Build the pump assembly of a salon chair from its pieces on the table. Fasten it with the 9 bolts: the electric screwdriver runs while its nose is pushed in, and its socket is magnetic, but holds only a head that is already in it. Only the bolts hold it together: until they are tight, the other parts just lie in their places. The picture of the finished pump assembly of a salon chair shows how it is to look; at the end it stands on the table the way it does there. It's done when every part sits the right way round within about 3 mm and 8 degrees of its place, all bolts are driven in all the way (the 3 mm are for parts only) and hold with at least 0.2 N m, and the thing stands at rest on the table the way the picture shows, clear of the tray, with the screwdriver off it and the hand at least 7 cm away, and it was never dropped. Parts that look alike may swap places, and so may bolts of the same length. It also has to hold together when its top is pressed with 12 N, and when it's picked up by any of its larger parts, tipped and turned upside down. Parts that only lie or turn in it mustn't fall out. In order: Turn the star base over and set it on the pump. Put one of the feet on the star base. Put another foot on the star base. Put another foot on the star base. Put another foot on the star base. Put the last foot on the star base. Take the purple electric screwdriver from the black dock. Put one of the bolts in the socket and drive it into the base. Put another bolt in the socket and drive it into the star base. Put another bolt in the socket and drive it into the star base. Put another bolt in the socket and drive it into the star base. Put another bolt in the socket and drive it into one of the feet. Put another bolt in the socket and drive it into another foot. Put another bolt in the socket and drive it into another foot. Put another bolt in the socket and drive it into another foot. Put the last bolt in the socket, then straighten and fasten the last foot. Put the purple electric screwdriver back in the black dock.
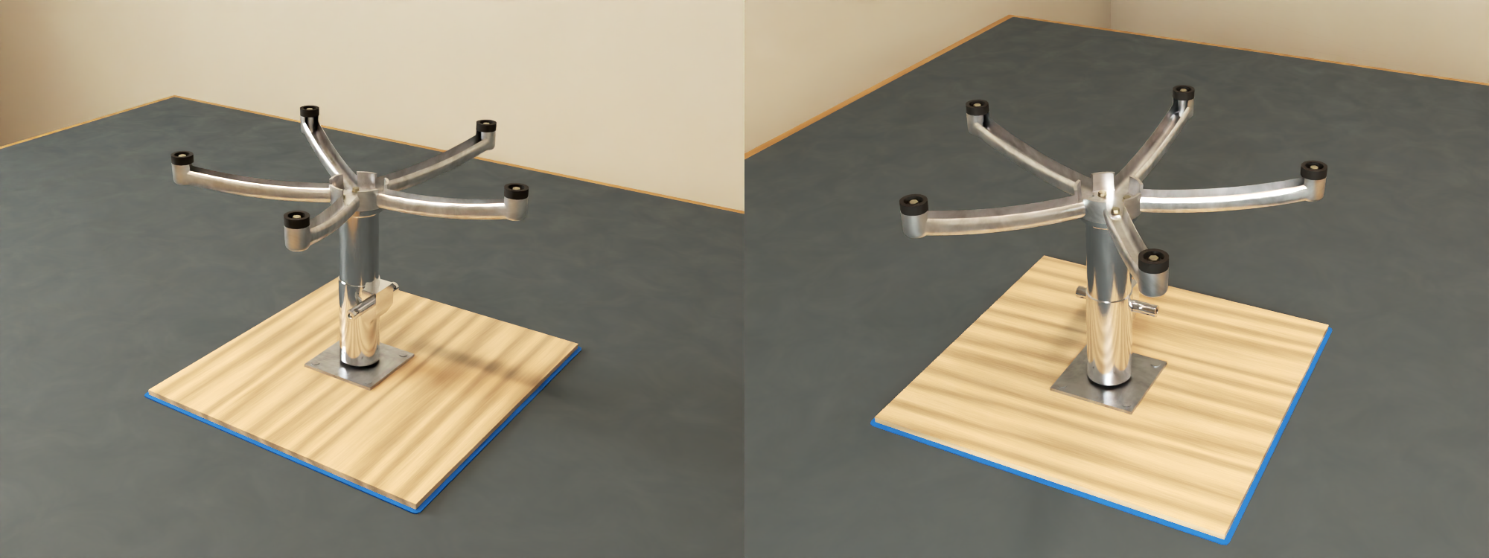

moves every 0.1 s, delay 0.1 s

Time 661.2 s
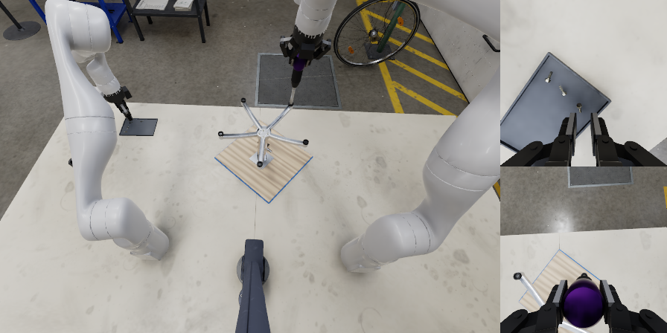C560 R538612403504592538599501488036e584532311 L370694428500600500437500578016e411572378

L496505500500495500500
L499506500
L500507500500499500505
L500504500
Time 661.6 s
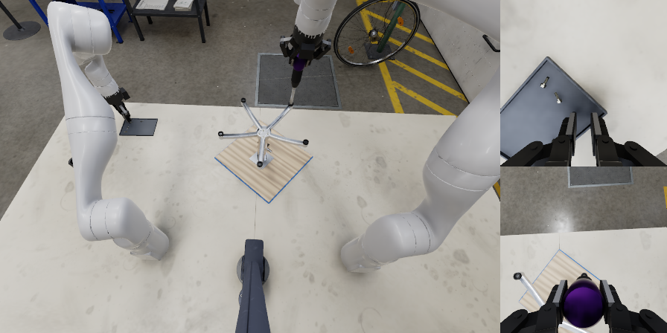C560 R538612403504592538599501488036e584532311 L367697428500600499431500572016e410574379

L499502499
L497502497
L495502495500500500497
L495502494
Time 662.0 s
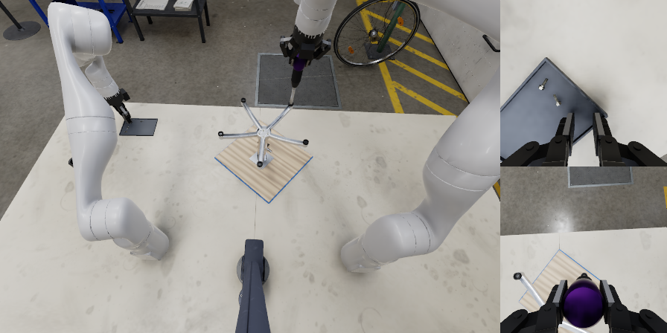C560 R538612403504592538599501488036e584532311 L367698428500600500431500572021e409574379

L497502495
hold
L499500498
L500497499
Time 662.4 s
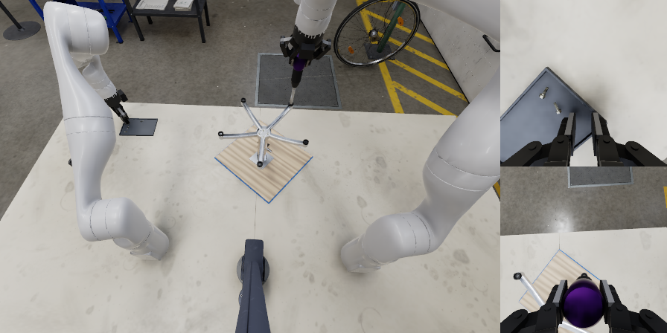C560 R538612403504592538599501488036e584532311 L365698426500600500430500572018e408573378

L501495500
L502495501500500500503
L505497501500500500495
L507498502
